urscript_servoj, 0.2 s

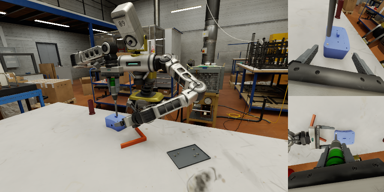R joints 97 9 -80 94 -83 100 -95, 384 35 246, 1 0 -100, 3 -100 0, 35. L joints 49 48 -74 93 -50 61 -92, 365 68 60, -29 -86 -43, -95 32 0, 100. Torso joints 370. Base. Camera 934 491 406, -86 -44 -28, -44 90 -5
servoj([1.6874, 0.1484, -1.4045, 1.6351, -1.4481, 1.7439, -1.6665]) # right
rq_move(175) # right
servoj([0.8499, 0.8318, -1.2866, 1.6225, -0.8700, 1.0588, -1.5985]) # left
rq_move(23) # left
set_torso([0.370])
set_base([0.000, 0.000, 0.0000])

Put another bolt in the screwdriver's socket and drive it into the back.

servoj([1.6885, 0.1484, -1.4034, 1.6357, -1.4471, 1.7450, -1.6657]) # right
rq_move(198) # right
servoj([0.8741, 0.9209, -1.2671, 1.6607, -0.8754, 1.0129, -1.5098]) # left
rq_move(116) # left
